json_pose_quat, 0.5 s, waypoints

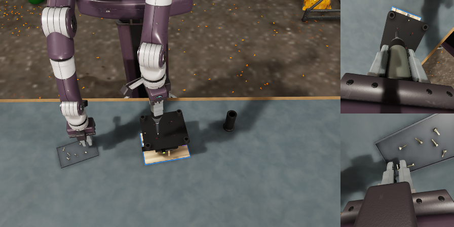R 489 -202 37, 0 0 -100, 14 -99 0, 12. L 525 79 298, -1 1 -100, -95 -30 1, 36. Base. Camera 1145 117 1101, -59 1 -81, 2 100 -1
{"right": {"position": [0.489, -0.202, 0.037], "rotation": [0.002, -0.998, -0.070, 0.001], "gripper": 0.012}, "left": {"position": [0.525, 0.079, 0.298], "rotation": [0.001, 0.806, -0.592, -0.007], "gripper": 0.036}, "base": [0.000, 0.000, 0.000]}

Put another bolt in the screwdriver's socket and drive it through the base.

{"right": {"position": [0.488, -0.202, 0.029], "rotation": [0.001, -0.998, -0.069, -0.001]}, "left": {"position": [0.524, 0.079, 0.299], "rotation": [-0.003, 0.806, -0.592, -0.010], "gripper": 0.026}}
